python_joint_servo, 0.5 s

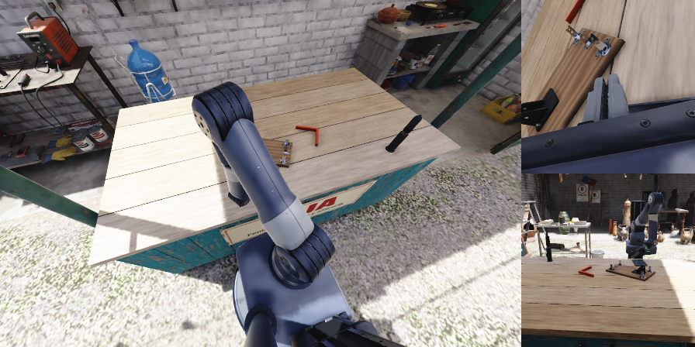R joints -24 53 123 -100 63 20, 427 -51 818, 54 -72 -44, -84 -39 -38, 5. Torso joints 455. Base. Camera 9 132 1469, 54 -18 -82, -31 -95 0
arm.servo_j([-0.419, 0.922, 2.140, -1.753, 1.095, 0.353])
arm.gripper.move(0.005)
torso.move(0.455)
base.move(0.000, 0.000, 0.000)

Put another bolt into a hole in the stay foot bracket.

arm.servo_j([-0.355, 0.870, 2.043, -1.588, 1.046, 0.456])
arm.gripper.move(0.000)
